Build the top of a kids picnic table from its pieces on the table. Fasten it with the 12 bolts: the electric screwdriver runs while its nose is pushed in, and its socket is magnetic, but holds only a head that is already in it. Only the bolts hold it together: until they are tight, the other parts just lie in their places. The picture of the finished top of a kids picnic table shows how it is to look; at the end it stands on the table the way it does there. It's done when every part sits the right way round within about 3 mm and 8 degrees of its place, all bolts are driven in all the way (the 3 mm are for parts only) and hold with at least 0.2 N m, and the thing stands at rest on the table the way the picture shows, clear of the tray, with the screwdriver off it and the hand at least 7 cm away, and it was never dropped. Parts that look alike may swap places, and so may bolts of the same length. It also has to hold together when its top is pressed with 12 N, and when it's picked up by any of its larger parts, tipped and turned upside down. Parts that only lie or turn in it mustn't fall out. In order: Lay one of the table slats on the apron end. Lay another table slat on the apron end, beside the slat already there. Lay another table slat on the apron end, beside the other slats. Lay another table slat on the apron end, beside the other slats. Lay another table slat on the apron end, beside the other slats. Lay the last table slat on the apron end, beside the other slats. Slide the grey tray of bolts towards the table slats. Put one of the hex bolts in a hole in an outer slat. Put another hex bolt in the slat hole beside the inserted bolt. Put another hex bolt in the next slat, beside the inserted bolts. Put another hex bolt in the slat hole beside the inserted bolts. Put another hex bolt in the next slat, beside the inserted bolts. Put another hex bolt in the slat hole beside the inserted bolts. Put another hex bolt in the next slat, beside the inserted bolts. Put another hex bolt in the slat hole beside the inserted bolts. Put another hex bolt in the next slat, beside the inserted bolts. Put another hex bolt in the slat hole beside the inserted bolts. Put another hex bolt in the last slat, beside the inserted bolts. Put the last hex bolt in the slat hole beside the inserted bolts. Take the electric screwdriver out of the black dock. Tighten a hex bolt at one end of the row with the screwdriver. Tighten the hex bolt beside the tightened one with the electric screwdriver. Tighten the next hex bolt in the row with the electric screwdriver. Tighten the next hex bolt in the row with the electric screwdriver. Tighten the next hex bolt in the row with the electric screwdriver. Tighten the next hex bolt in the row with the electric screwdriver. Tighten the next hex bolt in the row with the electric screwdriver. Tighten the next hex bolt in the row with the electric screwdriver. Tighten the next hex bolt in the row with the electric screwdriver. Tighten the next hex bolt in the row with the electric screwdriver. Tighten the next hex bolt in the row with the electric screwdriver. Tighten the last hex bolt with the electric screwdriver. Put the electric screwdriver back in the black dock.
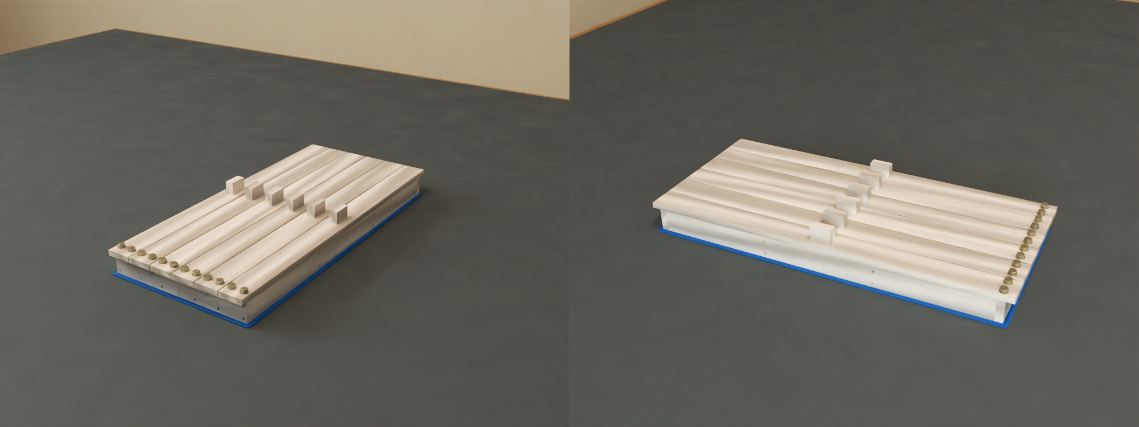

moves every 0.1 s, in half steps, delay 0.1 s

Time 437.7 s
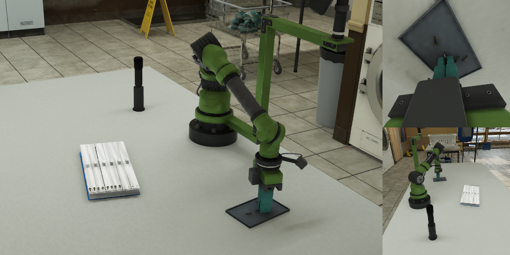C523 R551692558501600502477498597006e510598613

R494478501502496501500
R482470503504488505500e493490507
R469466504505476510500
R452466505508464517500
R436470507512454522500
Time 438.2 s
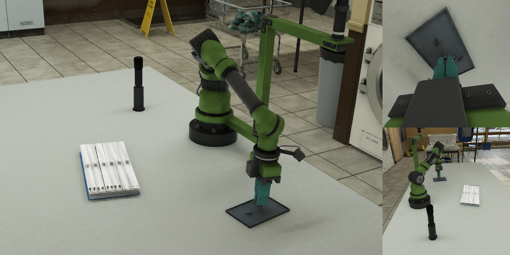C523 R545685559495600505464494593006e510594615

R425476509517446525500
R418480509522442526500
R418482509527440524500
R420484510530442524500
R419486508531444522500
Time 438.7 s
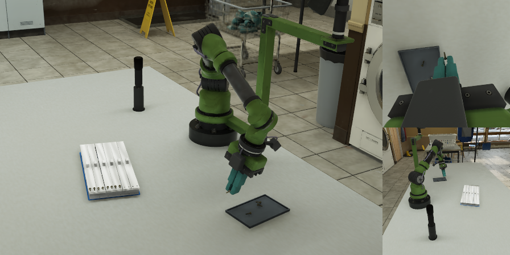C523 R524679561468594514427466559006e511592617

R419488508535446520500
R421488509539446520500
R421488509542448520500e503510492
R421490509546452517500
R420492510549454517500
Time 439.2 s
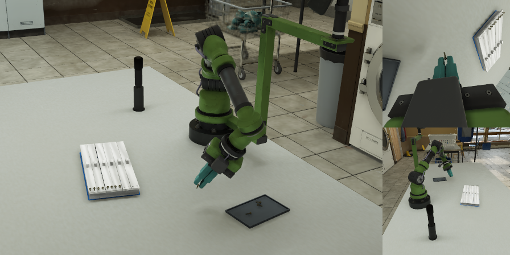C523 R501675563442578522420440501006e512594615

R421492509550456515500
R422492507552458515500
R423492505554460516500
R422494507555464514500
R424496508558468513500
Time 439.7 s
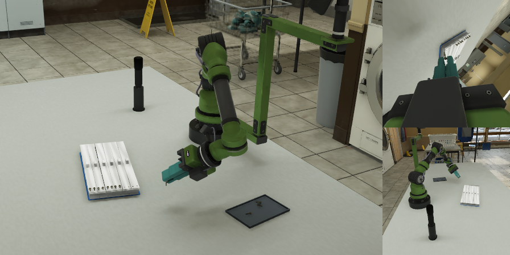C523 R479673565422555528440445442006e514598612

R424498508561472513500
R424500508562474511500
R429504507560478510500
R438508508554482508500
R451512509545488507500e490532486
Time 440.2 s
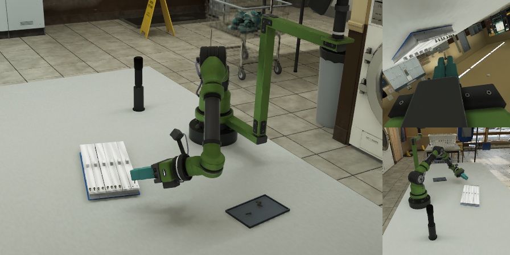C523 R460673567410531532461480410006e514605608

R467518510530492505500
R483520508517496504500
R493518507
R500512504
hold
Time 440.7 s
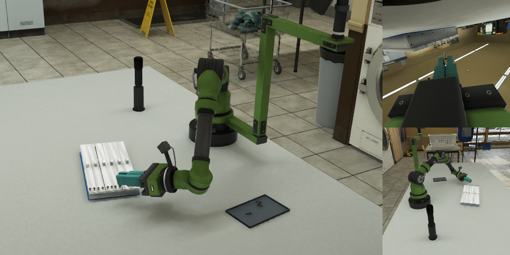C523 R452677570407518532468502405006e513612605

R502502501
hold
hold
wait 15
R501502503
R503502507
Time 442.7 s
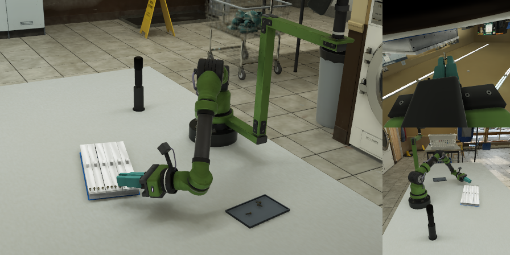C523 R452678570407518532468502405006e513612605

R504502509
R504504509
R504504509
R504504509
R504504509
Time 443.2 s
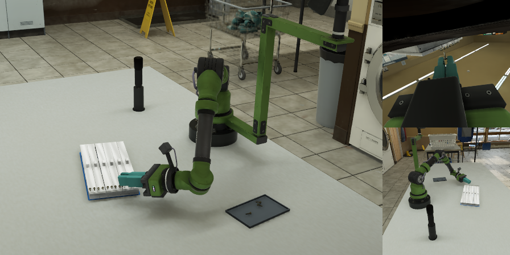C523 R453679572407518532468502405006e513611606

R504502509
R504502509
R504504509
R502504508
hold
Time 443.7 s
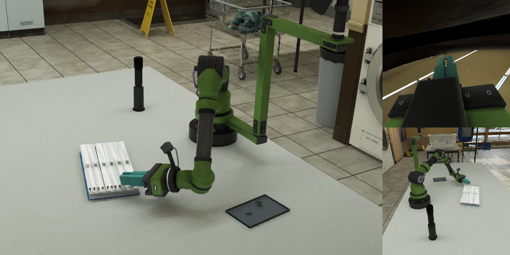C523 R454680575407518532468502405006e513610606

R500504500
R500504500
hold
R500502500
hold
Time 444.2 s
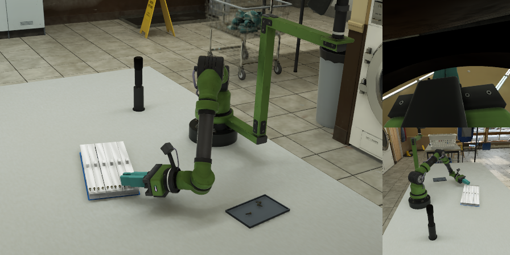C523 R454681575407518532468502405006e513610606

R500504500
hold
R500502500
R500502500
R500504500
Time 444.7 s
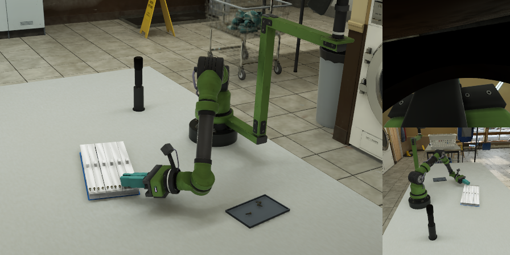C523 R454681575407518532468502405006e513611606

R500504500
R500504500
R500504500
hold
hold
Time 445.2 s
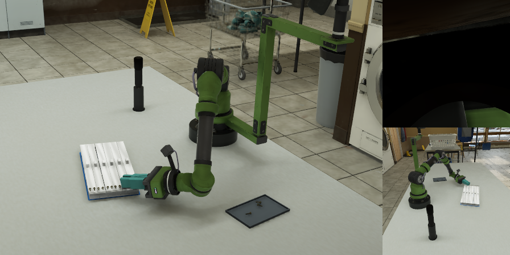C523 R454682575407518532468502405006e513611606

hold
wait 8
R500500500500500500514
R500500500500500500506
hold
hold
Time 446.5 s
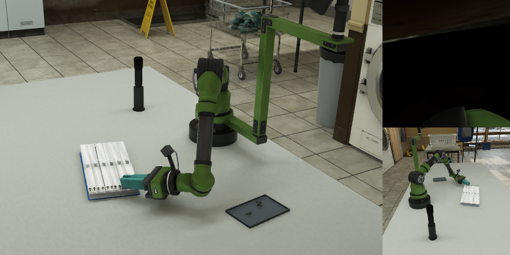C523 R454682575407518532468502405006e513611606

hold
hold
hold
hold
hold
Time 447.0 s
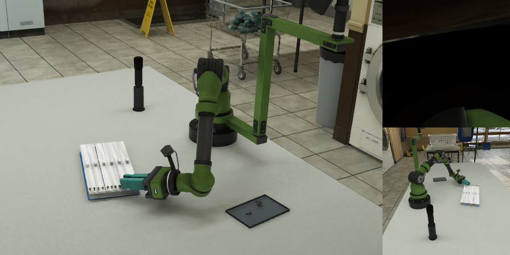C523 R454682575407518532468502405012e513611606

hold
hold
hold
hold
hold
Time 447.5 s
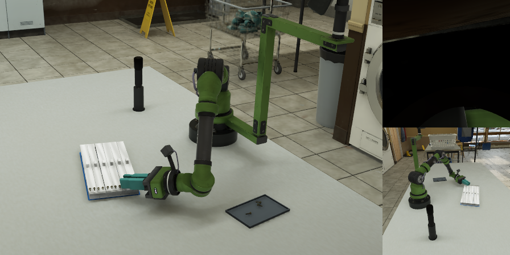C523 R454682575407518532468502405012e513611606

hold
hold
hold
hold
hold
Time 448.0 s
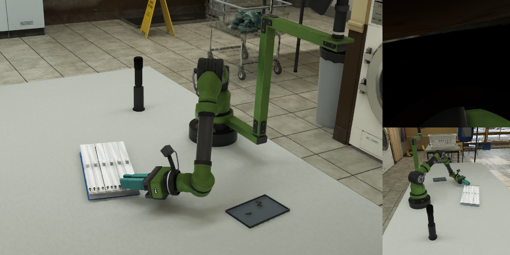C523 R454682575407518532468502405012e513611606

hold
hold
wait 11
R501498498
R507494497
R512486496
